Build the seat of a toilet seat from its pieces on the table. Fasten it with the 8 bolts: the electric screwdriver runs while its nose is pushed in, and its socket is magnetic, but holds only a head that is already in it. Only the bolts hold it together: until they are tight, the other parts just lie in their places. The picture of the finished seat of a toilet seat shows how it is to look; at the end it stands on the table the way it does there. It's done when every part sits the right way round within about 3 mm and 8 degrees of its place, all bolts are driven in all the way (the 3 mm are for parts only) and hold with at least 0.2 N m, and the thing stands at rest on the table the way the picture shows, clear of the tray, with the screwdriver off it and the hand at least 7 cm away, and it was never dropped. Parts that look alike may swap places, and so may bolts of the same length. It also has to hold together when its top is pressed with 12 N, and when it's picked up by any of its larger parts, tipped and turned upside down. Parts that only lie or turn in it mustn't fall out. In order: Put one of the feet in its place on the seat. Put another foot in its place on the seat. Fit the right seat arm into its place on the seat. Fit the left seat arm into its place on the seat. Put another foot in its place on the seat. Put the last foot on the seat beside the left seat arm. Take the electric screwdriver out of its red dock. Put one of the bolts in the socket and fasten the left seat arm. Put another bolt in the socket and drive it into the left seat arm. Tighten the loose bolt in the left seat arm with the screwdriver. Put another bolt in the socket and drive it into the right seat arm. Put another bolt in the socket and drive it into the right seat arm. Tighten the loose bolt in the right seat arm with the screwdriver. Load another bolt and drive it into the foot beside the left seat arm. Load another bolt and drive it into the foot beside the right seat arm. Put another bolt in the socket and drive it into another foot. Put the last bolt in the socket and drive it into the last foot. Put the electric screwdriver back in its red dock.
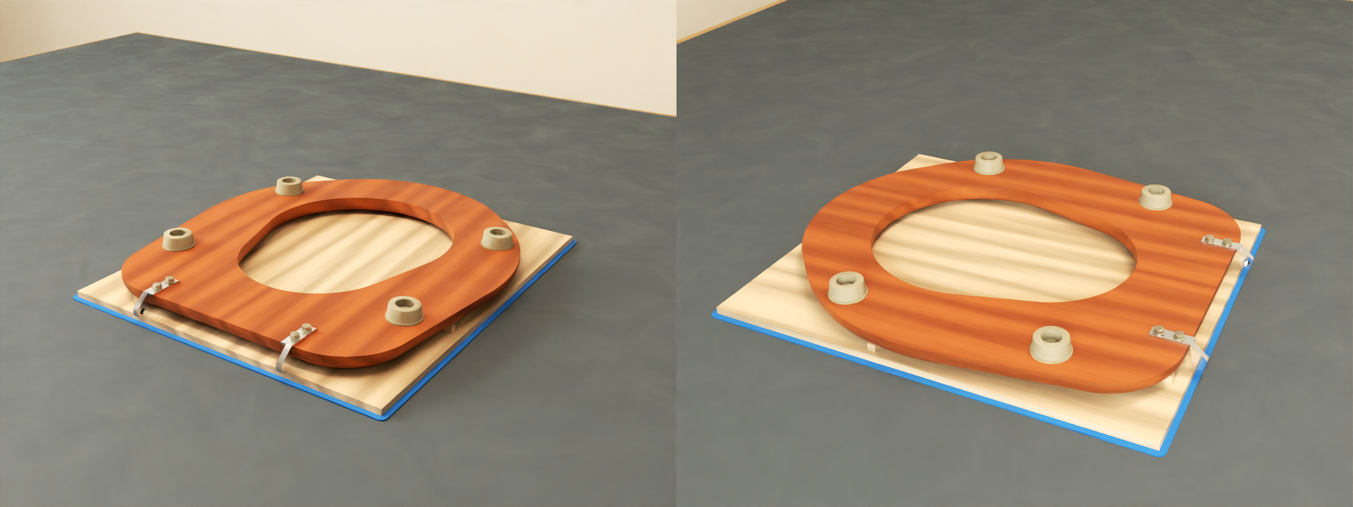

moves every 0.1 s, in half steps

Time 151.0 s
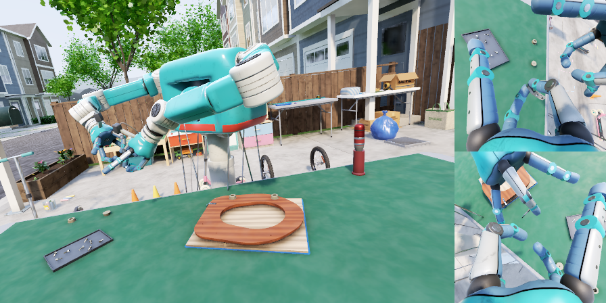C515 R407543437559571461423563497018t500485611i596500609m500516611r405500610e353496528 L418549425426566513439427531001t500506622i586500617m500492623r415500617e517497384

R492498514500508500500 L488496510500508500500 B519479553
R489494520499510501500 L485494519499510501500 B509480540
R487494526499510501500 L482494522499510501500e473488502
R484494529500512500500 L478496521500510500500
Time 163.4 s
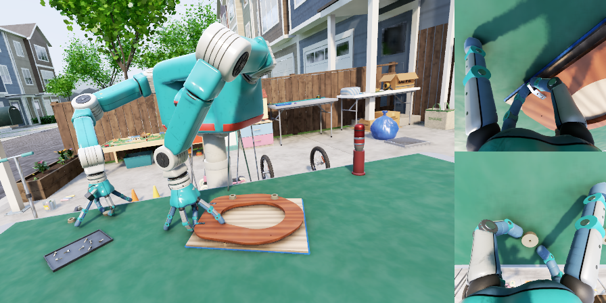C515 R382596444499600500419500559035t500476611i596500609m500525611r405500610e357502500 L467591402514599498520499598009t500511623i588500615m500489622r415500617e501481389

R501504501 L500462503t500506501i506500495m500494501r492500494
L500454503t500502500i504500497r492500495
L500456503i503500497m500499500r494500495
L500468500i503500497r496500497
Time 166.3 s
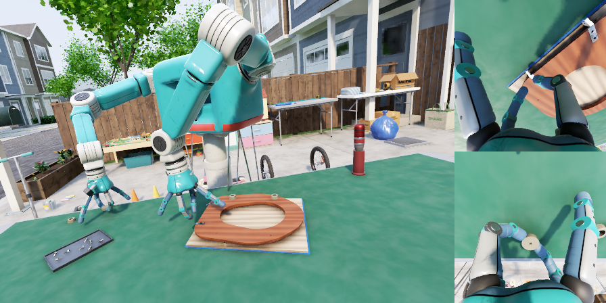C515 R382590444499600500419500559020t500483611i583500618m500517611r412500615e356499500 L467581402514599498520499598016t500515623i596500608m500486623r405500610e504473388

R501468501i499500500
R501480501
Rr501500500
Rr499500499
Rr499500499
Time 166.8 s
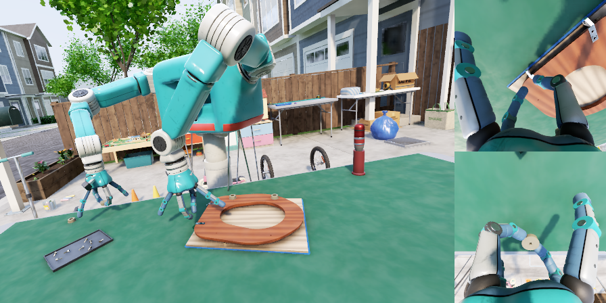C515 R382586444500600500419500559020t500483611i582500618m500517611r416500618e355496501 L467581402514599498520499598016t500515623i596500608m500486623r405500610e504473388

Rr501500501
Rr502500501
hold
Rr501500500
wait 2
Lm500499500
R501490501497504497500 L497492500502498504500
R503484497496510493500 L493484499506492508500t500501500
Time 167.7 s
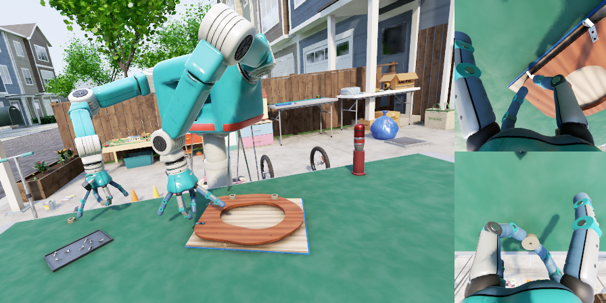C515 R382586444500600499420501560020t500483611i582500618m500517611r417500618e354496501 L466580402513599499519498598016t500515623i596500608m500485623r405500610e505473388

R504474493492520485500 L486474498510482515500m500499500
R510464490488530475500 L479462496518472525500m500499500
R511450486485540467500 L470450497526466530500t500502500m500497500
R514438483485548461500 L463440496534458534500t500501500m500499500
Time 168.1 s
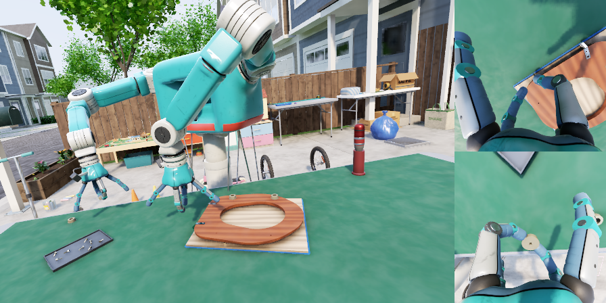C515 R384578441517598489437520575020t500483611i582500618m500517611r417500618e350495508 L461573402495599514501486599019t500516623i596500608m500484623r405500610e516471385

R516436480487550455500t500503498 L456436497536456534500t500503500m500497500
R516436477490550449500 L453434497541456533500t500501500m500499500
R516436477494548448500 L453434500545458531500t500504500m500496500
R516434477495546446500t500502499 L452434502548460531500t500501500m500499500
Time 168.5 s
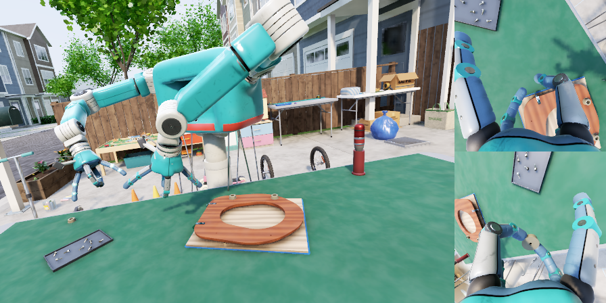C515 R387566436540587472475540588020t500483610i582500618m500517611r417500618e346497518 L451561402467588533479459589022t500518623i596500608m500482623r405500610e531475383

R516434477500542445500 L453436500550462528500t500504500m500496500
R518434475502538442500 L453436503553464525500t500501500m500499500
R516434474505536439500 L453438503557468524500t500504500m500496500
R516432477507534438500 L450438500560472524500t500501500m500499500
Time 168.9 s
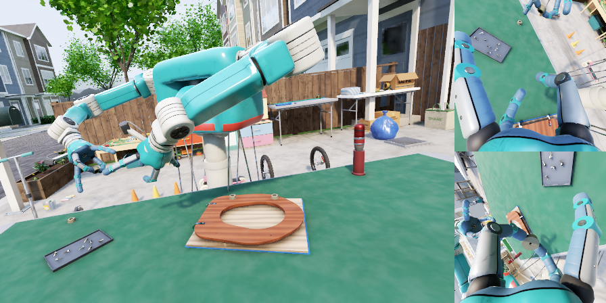C515 R392550429564562455527538589020t500483610i582500618m500517611r417500618e346502523 L439545402437558551469420552029t500521623i596500608m500479623r405500610e539486384

R518436478509528437500 L449440502562476522500t500504500m500496500
R519438477512524435500 L448440503563480521500t500501500m500498500e488564507
R520442475512520435500 L448446506560484518500t500503500m500496500
R522442474513516433500 L444450513556488517500
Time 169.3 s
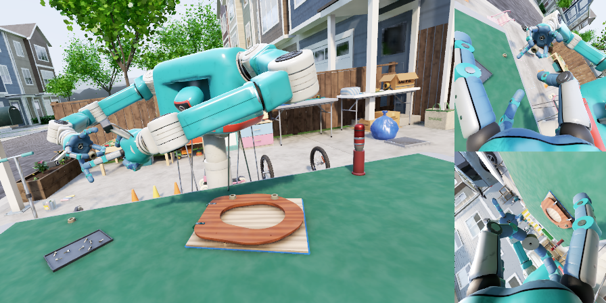C515 R396537424576535446553513584020t500483610i582500618m500517611r417500618e348511525 L428533403423526559476404511034t500524623i596500608m500476623r405500610e536499386

R526444472514510439500 L444456519544492514500m500498500
R529452475513506449500 L450468521531494510500
R526462478509504462500 L460478522519498506500
R522472482505504474500 L468488522
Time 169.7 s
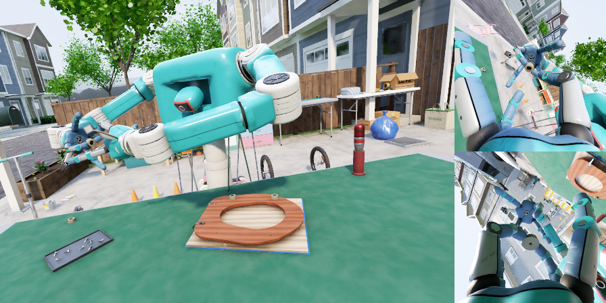C515 R402525417581504442558478579020t500483610i582500618m500517611r417500618e352518521 L415524407419500559485403479038t500526623i596500608m500474623r405500610e528508388

R515482490501502487500 L481492515
R510490495 L492494509500498500500
R504496498500500500500 L499496504
hold
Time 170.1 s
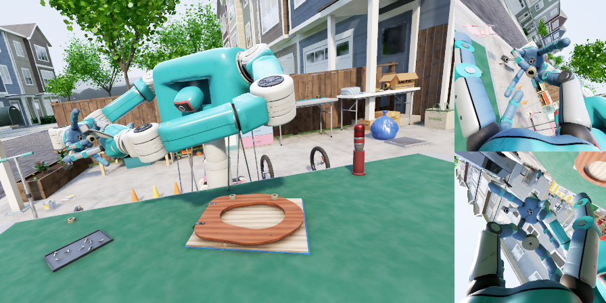C515 R404523415581500441557474578020t500483610i582500618m500517611r417500618e354519519 L413524409419499558486403479038t500526623i596500608m500474623r405500610e526509388

hold
hold
hold
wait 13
L499496501
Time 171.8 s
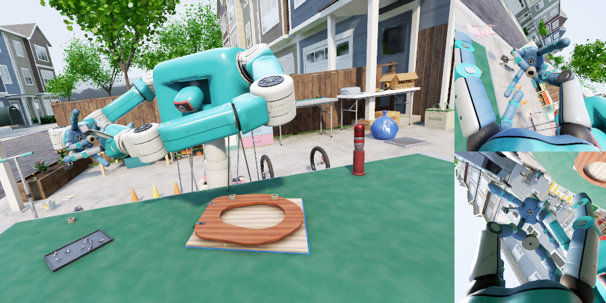C515 R404523415581500441557474578020t500483610i582500618m500517611r417500618e354519519 L413524409419499558486403479038t500526623i596500608m500474623r405500610e526509388

L495496506
L490496510500502500500
L482496516
L475496521499500499500
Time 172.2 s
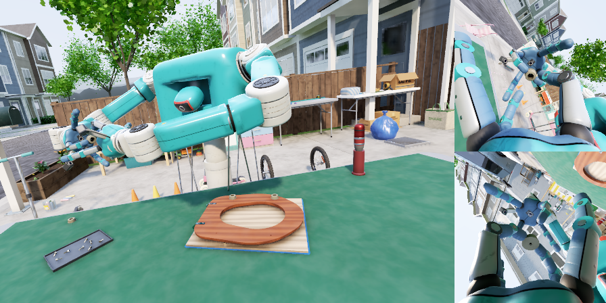C515 R404523415581500441557474578020t500483610i582500618m500517611r417500618e354519519 L409524411419499559485403479038t500526623i596500608m500474623r405500610e523509389

L472496524
L475496521e473494502
L479496516500502500500
L483496512
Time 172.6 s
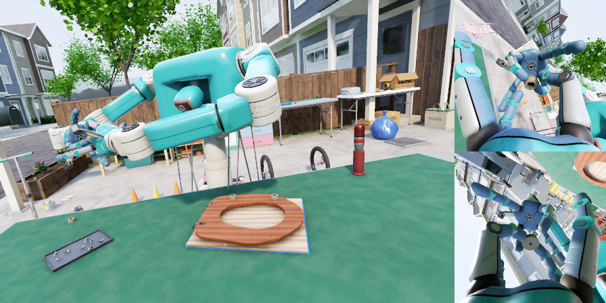C515 R404523415581500441557474578020t500483610i582500618m500517611r417500618e354519519 L404524415419500559485403479038t500526623i596500608m500474623r405500610e518508389

L490498510
L495496506
hold
hold
Lt500495500m500505500
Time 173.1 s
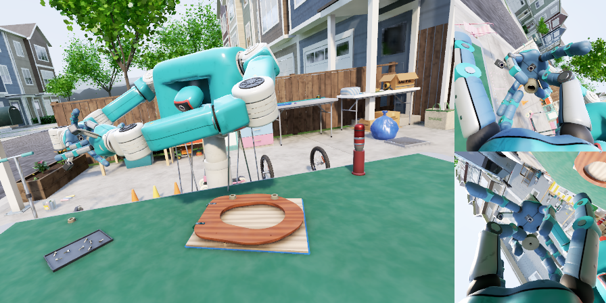C515 R404523415581500441557474578020t500483610i582500618m500517611r417500618e354519519 L403524416419500559485403479038t500526623i596500608m500474623r405500610e516509390

hold
Lm500505500
Lt500495500m500505500
Lm500505500
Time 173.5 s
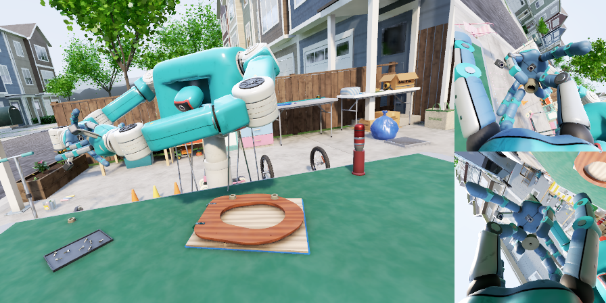C515 R404523415581500441557474578020t500483610i582500618m500517611r417500618e354519519 L403524416419500559485403479028t500520623i596500608m500479623r405500610e516509390

Lt500495500m500505500
Lt500495500m500505500
Lt500501500m500503500
Lt500497498i499500501m500506497r500500499
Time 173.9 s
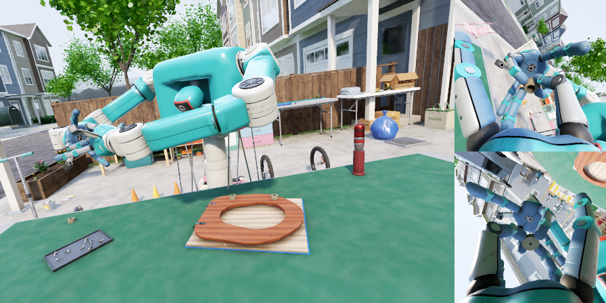C515 R404523415581500441557474578020t500483610i582500618m500517611r417500618e354519519 L403524416419500559485403479021t500517624i596500608m500482624r405500610e516509390

Lt500495497i497500503m500508496r502500502
Lt500493497i496500504r504500503
Lt500494498i495500504r503500503
Li495500504r503500502
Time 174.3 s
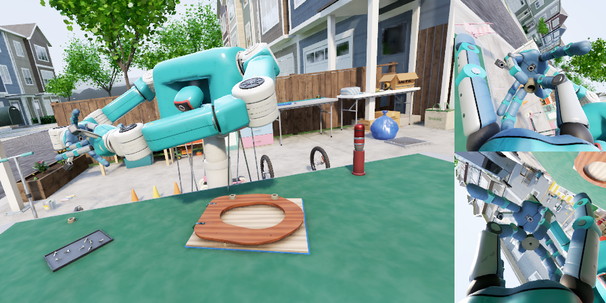C515 R404523415581500441557474578020t500483610i582500618m500517611r417500618e354519519 L403524416419500559485403479019t500517623i594500611m500484623r408500613e516509390

Li495500504r504500503
Lt500495498i495500504
Lr504500503
Li499500501
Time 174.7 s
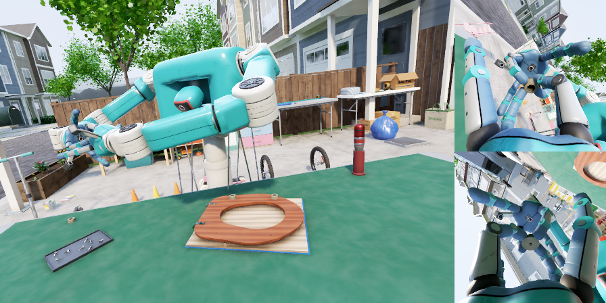C515 R404523415581500441557474578020t500483610i582500618m500517611r417500618e354519519 L403524416419500559485403479019t500517623i587500616m500484623r413500616e516509390

Li501500499
hold
hold
Lr499500499
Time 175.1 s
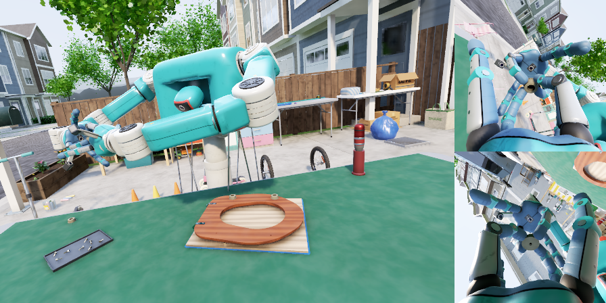C515 R404523415581500441557474578020t500483610i582500618m500517611r417500618e354519519 L403524416419500559485403479019t500517623i585500617m500484623r414500617e516509390

hold
hold
Rt500501500m500498500 Lr502500501
Rt500499500m500501500
Rt500498500m500502500 Lr503500502
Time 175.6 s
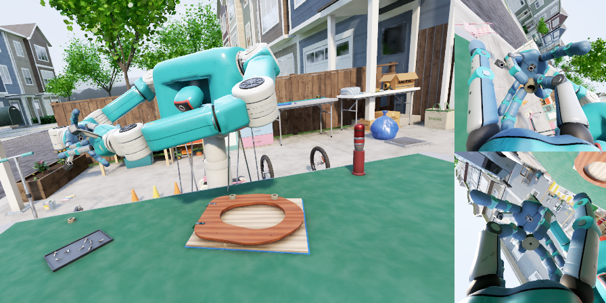C515 R404523415581500441557474578021t500483610i582500618m500517611r417500618e354519519 L403524416419500559485403479019t500517623i585500617m500484623r415500617e516509390

R500496503t500499500m500501500
R493494510t500499500 L506496500
R484494517t500497500m500502500 L513496495
R470496526t500492501i506500497m500508500r495500497 L526498486494500497500
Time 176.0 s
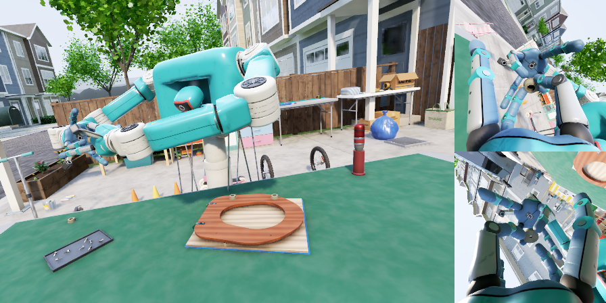C515 R401523417581500441557474578025t500480610i583500618m500519611r417500618e353518521 L404524415419500559484403480019t500516623i585500617m500484623r417500618e517508389

R457498534500500503500i508500495m500507500r492500495 L543502480489500495500
R450502536502500510500t500496500i510500493r491500494 L560508474480500492500
R447506536503498517500t500499500i508500494r492500494 L577514468470502488500
R450512533504498525500i506500495r494500495 L587520466463506487500
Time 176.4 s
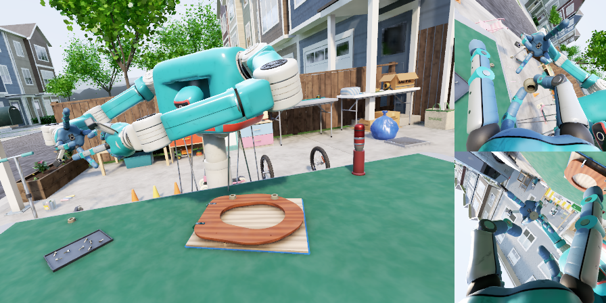C515 R391524424581507441558477578037t500475611i592500612m500525611r409500612e349515528 L416526409420514558479402494019t500516623i585500617m500484623r417500618e529501386

R454520528505498532500i504500497 L591524467461508486500
R458528524505496538500r497500498 L591526470460508484500
R460534520508496541500i502500498 L594528473460508484500e558434500
R462538517508494541500 L593530474461510483500
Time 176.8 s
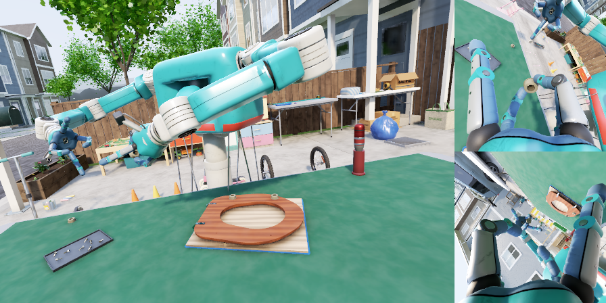C515 R380533430576535445561492579038t500474611i595500610m500525611r404500608e345506531 L439535401427543553467410528019t500516623i585500617m500484623r417500618e543488385

R462540514507492542500 L591532479461512483500
R464542512510490542500i502500498 L590534480463514481500
R466542512510490542500 L590536477463516481500
R469544509508490541500 L587538477464516480500
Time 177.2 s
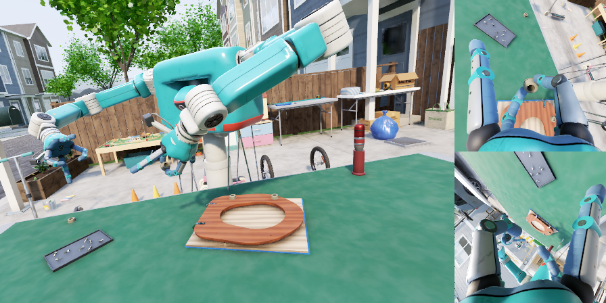C515 R372544433564560453556505583038t500474611i594500610m500525611r404500609e343499529 L459544396440567544461427556019t500516623i585500617m500484623r417500618e554477387

R469544509511488541500 L588538479465518478500
R471544511513486539500 L590538477465520478500
R472546509513486539500 L588542476467520480500
R473548508513486539500 L587544477468520478500e522480512
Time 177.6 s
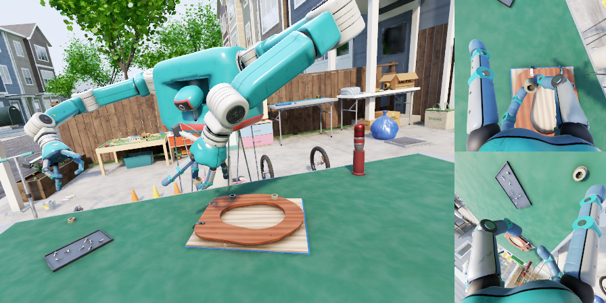C515 R365556435547581466544512589038t500474611i594500610m500525611r404500609e343494524 L479554390458585532461451578019t500516623i585500617m500484623r417500618e561472390

R473548508514484538500 L586544482470520477500
R473550511515482536500 L583546482471522475500
R478550509515482536500 L581548480471524475500
R479550508517484535500 L583550479472524474500
